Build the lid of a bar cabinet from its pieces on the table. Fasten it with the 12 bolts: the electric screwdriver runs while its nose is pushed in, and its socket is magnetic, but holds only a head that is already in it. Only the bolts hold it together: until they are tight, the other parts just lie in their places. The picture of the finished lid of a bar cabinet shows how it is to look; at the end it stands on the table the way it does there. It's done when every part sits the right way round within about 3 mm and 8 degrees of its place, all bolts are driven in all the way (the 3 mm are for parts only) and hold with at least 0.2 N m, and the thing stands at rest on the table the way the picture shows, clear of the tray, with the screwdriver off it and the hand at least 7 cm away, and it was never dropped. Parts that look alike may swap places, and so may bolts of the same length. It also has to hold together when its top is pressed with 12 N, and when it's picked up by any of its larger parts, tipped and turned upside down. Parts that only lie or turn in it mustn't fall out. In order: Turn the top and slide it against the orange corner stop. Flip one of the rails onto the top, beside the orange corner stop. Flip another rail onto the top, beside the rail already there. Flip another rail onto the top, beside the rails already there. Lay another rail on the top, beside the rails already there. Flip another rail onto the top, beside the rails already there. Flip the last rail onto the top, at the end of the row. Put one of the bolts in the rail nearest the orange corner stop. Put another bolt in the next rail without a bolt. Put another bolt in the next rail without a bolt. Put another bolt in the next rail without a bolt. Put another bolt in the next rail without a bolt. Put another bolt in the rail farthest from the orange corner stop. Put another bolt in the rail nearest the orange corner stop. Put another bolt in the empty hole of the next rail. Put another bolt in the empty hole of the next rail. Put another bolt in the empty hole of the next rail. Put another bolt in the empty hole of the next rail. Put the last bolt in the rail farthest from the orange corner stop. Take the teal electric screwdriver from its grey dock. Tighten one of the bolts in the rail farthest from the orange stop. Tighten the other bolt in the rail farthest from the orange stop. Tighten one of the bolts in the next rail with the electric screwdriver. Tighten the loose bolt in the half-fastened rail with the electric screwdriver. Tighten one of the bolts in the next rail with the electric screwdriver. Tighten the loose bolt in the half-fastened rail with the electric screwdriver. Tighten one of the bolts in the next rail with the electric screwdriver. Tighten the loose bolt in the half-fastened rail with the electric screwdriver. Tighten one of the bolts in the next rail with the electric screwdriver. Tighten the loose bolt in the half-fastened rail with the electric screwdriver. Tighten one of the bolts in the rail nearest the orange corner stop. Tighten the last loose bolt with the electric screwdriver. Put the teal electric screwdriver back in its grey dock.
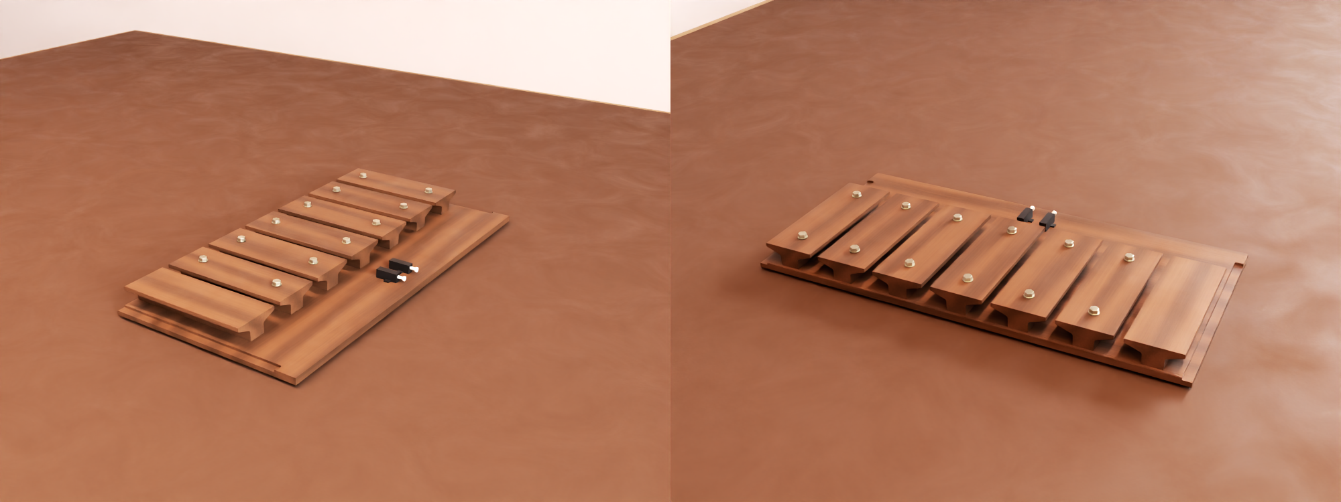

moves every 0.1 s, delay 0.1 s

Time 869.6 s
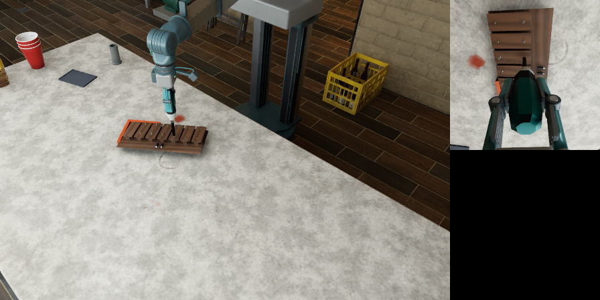C543 R454687513501600500486500401033e465631535

hold
hold
hold
hold
hold
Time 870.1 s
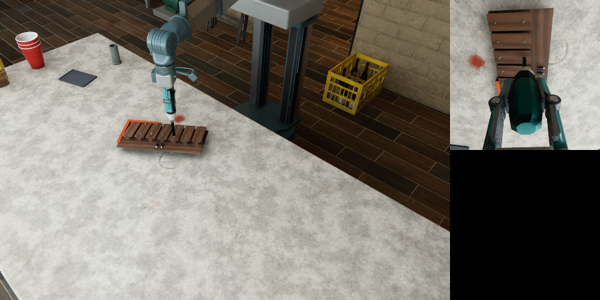C543 R454687513501600500486500401033e465631535

hold
hold
hold
hold
hold
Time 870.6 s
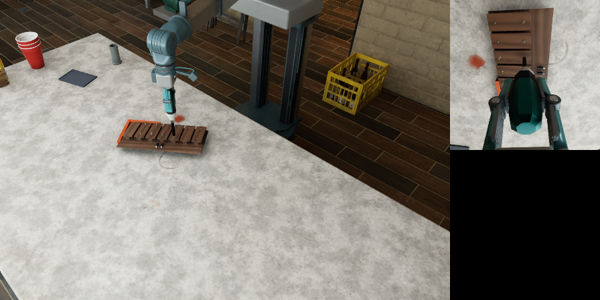C543 R454687513501600500486500401033e465631535

hold
hold
hold
hold
hold
